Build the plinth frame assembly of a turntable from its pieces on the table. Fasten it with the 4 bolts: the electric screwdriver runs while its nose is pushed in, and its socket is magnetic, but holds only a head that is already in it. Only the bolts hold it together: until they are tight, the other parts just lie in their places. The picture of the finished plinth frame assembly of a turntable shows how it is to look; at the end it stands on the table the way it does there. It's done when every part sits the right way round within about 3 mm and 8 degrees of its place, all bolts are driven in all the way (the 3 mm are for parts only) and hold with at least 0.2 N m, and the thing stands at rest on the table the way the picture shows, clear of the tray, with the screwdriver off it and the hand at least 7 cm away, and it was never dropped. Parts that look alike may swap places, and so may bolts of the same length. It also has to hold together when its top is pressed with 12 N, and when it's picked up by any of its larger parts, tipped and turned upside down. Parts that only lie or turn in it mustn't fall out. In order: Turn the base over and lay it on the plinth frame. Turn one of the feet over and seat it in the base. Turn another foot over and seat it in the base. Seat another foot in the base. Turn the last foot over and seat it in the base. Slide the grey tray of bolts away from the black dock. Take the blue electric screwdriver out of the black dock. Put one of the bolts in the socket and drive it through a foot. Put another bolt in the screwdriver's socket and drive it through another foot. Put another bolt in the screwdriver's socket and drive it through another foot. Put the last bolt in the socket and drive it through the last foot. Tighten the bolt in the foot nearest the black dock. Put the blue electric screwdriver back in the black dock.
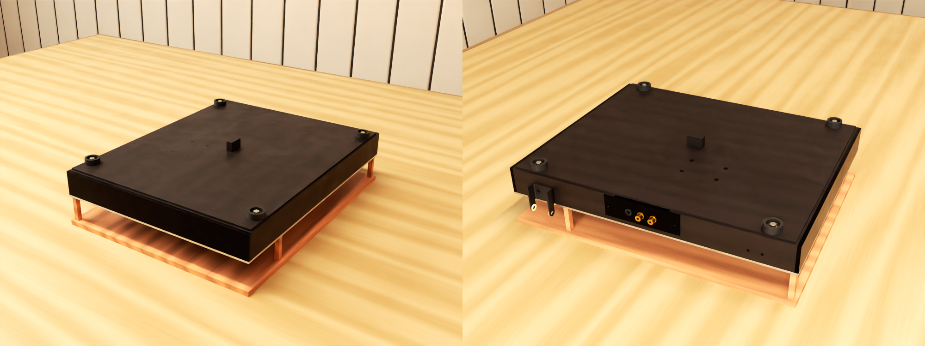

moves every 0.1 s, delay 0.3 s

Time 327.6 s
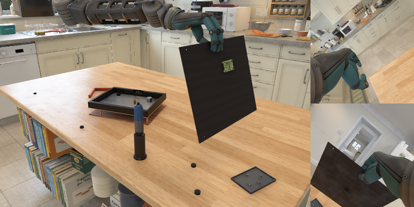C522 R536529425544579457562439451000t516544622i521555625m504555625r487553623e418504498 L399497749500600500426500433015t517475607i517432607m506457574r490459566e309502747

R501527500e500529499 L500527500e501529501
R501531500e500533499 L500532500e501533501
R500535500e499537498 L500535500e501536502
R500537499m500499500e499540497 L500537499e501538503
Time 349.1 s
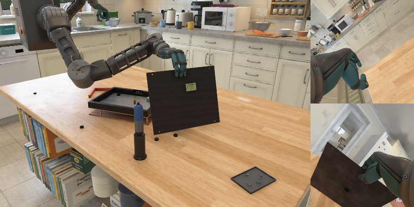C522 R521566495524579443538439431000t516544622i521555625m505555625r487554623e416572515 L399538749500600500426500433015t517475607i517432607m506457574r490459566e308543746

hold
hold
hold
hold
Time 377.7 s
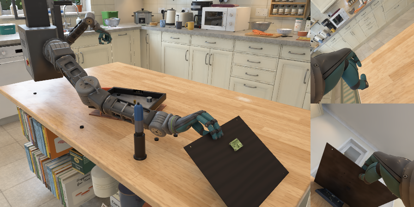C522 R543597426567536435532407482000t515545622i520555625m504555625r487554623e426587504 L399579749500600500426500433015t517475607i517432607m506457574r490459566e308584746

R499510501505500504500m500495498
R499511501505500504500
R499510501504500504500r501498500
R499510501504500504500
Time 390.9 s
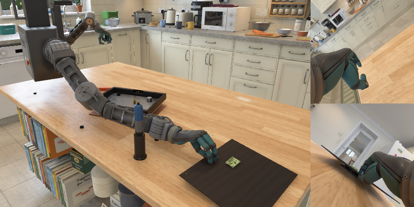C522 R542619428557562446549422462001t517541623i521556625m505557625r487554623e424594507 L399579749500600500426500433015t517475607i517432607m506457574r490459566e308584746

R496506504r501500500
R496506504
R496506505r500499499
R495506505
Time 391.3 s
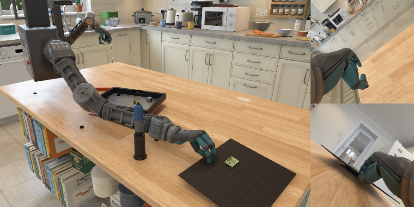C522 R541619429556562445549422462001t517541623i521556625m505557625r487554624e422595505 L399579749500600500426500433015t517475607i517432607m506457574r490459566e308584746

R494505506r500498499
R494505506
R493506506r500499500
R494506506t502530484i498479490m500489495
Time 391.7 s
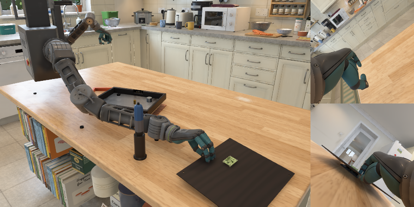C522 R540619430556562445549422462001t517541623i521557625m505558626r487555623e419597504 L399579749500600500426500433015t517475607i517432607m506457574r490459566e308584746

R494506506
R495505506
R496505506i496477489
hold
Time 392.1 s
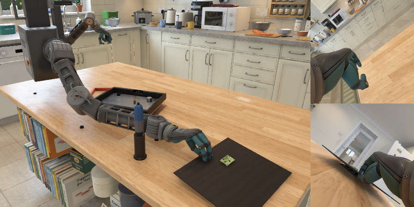C522 R538620431556562445549422462002t517541623i522557625m505558626r487555623e415598503 L399579749500600500426500433015t517475607i517432607m506457574r490459566e308584746

R497505503
Ri498478490
hold
hold
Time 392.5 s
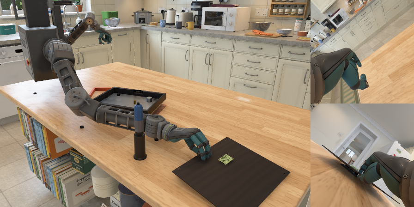C522 R537620433556562445549422462001t518541623i521557625m504558626r487555624e414599502 L399579749500600500426500433015t517475607i517432607m506457574r490459566e308584746

Ri497477489
hold
hold
Rt501529484i499479490r499500500
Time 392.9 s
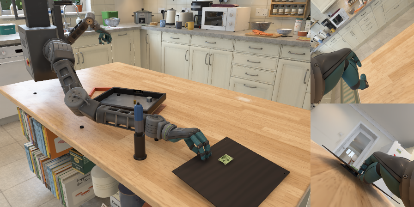C522 R537620433556562445549422462001t518541623i523557626m505558626r487555624e413599502 L399579749500600500426500433015t517475607i517432607m506457574r490459566e308584746

Rm501488495
hold
Ri498478490
Ri498478490r500500501
hold
Rt500529485m500489495r500501501
Rr500502500
Rt499529485
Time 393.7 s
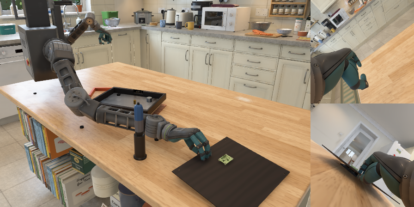C522 R537620433556562445549422462001t518542623i523557626m505558626r486555625e413599502 L399579749500600500426500433015t517475607i517432607m506457574r490459566e308584746

Rt499528486i497479491m500491497r501494497
Rr502492496
Ri497478490m500490496r501495498
Rt499529485i495477489r501498499
Ri497478490m500489495
Ri500480491
hold
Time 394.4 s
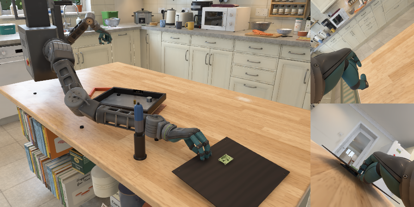C522 R537620433556562445549422462001t518541623i523557626m505558626r487553623e413599502 L399579749500600500426500433015t517475607i517432607m506457574r490459566e308584746

Ri502481492r500499500
Ri504483493
Ri501480491
Ri495477489
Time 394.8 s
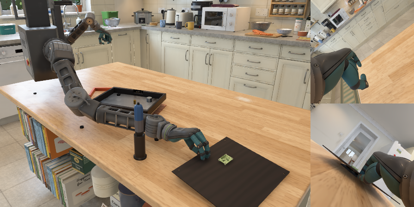C522 R537620433556562445549422462001t516541623i516556625m505558626r487554623e413599502 L399579749500600500426500433015t517475607i517432607m506457574r490459566e308584746

Ri499479491
Ri503482492m500488494
Ri497479490
Ri495477489m500489495
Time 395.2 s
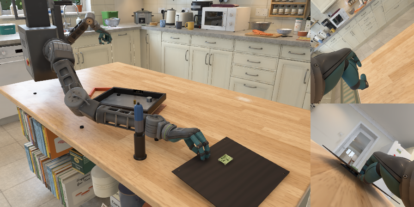C522 R537620433556562445549422462001t517542623i517556625m505558626r487554623e413599502 L399579749500600500426500433015t517475607i517432607m506457574r490459566e308584746

Ri495477489
Rr500499500
Rt500529485i500479491m501488494r500499500
Ri500480491
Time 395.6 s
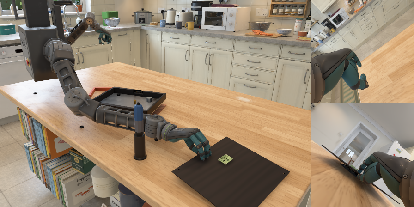C522 R536620433556562445549422462001t518541623i524557626m504558626r487554623e413599502 L399579749500600500426500433015t517475607i517432607m506457574r490459566e308584746

Rr500500501
hold
Ri495477489m500489495r500501500
Ri493476489r500502500
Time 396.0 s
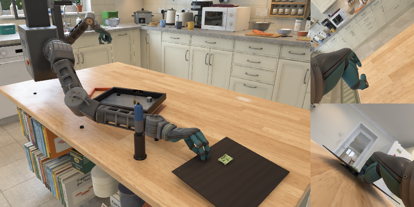C522 R537620433556562445549422462001t516542623i519557625m505558626r487554624e413599502 L399579749500600500426500433015t517475607i517432607m506457574r490459566e308584746

Ri495477489
Ri499479490r500498499
Rt501527486i500481492m500490497r501491496
hold
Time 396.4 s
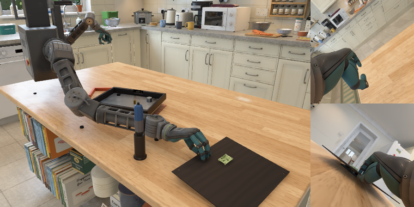C522 R537620433556562445549422462001t516542623i521557625m505558625r487556624e413599502 L399579749500600500426500433015t517475607i517432607m506457574r490459566e308584746

Rt501528486i498479491m500489496r501498499
Rt500529485i495477489
hold
hold
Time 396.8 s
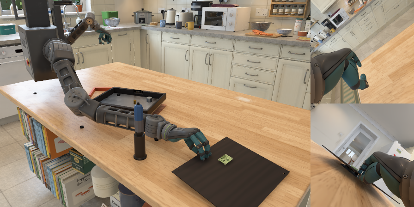C522 R536620433556562445549422462002t517541623i524557626m505558626r487553623e413599502 L399579749500600500426500433015t517475607i517432607m506457574r490459566e308584746

Ri497478490m500489495
Ri498479490r500499500
Rm500488494
Ri500480491
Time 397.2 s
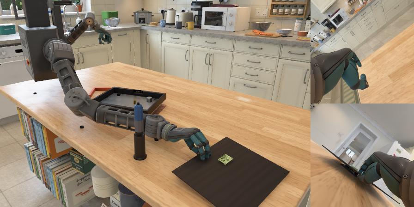C522 R537620433556562445549422462001t516541623i522557626m505558626r487553623e413599502 L399579749500600500426500433015t517475607i517432607m506457574r490459566e308584746

Ri502482492
Ri501481492r500499500
Ri500480491
Ri501481492
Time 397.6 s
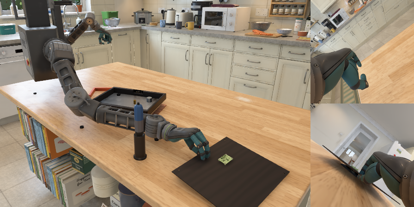C522 R537620433556562445549422462001t516541623i517556625m505558626r487554623e413599502 L399579749500600500426500433015t517475607i517432607m506457574r490459566e308584746

Ri500480491r500501500
Ri502481492
Ri498479490
Rt499528486i496480491m500491496r501492496
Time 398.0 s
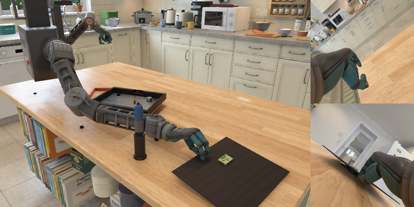C522 R537620433556562445549422462001t516541623i518556625m505558626r487554623e413599502 L399579749500600500426500433015t517475607i517432607m506457574r490459566e308584746

Ri493478490
Rt500528485m500489495r500498499
Ri500480491r500499500
hold
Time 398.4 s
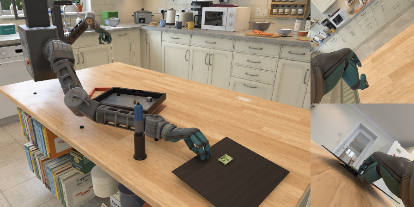C522 R536620433556562445549422462002t517541623i523557626m505558626r487554623e413599502 L399579749500600500426500433015t517475607i517432607m506457574r490459566e308584746

Ri501481492m501488495
Ri503483493e499492495
Ri501481492e498485490
Ri497479490m499489495e498479487
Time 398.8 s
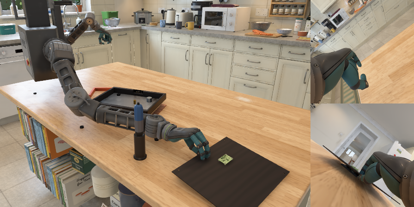C522 R537620433556562445549422462001t515541623i516556625m504558625r487554623e413599502 L399579749500600500426500433015t517475607i517432607m506457574r490459566e308584746

Re499475486
Rt500529485i494477489e501474488
Ri498479490m501488494
hold
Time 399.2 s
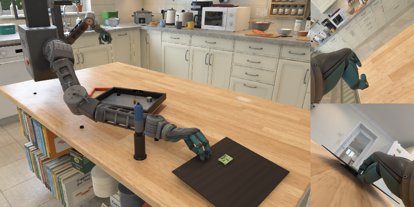C522 R536620433556562445549422462002t517541623i525557626m506558626r487553623e413595500 L399579749500600500426500433015t517475607i517432607m506457574r490459566e308584746

hold
Ri500481492m500488495r501499500
hold
hold
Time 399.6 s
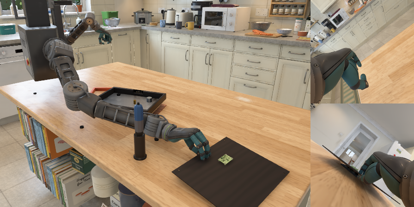C522 R537620433556562445549422462001t516541623i520557625m505558625r487553623e413590497 L399579749500600500426500433015t517475607i517432607m506457574r490459566e308584746

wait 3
R497505501
R496506503503500503500r500499500
R494506504504499504500
R492507506m501487494
R490508508r500499500e490496493
R488508511
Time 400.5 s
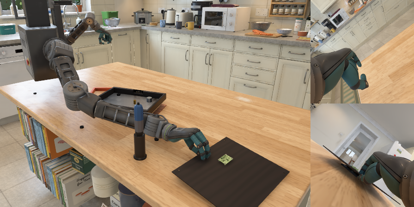C522 R537620433556562446550422462001t515541623i519557625m504558626r487554623e413590497 L399579749500600500426500433015t517475607i517432607m506457574r490459566e308584746

R485507514r500499500
R484506515t503529485m500487494
R483506516r500499500
R483505515r500500499e481499492
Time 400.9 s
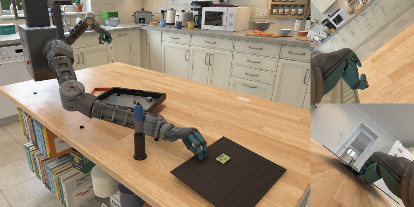C522 R535620434556563447551423462002t515541623i519557626m505559626r487555624e409589495 L399579748500600500426500433015t517475607i517432607m506457574r490459566e308584746

R482505516
R482504516r500499499
R483504517r500497499
R484504517e483499496
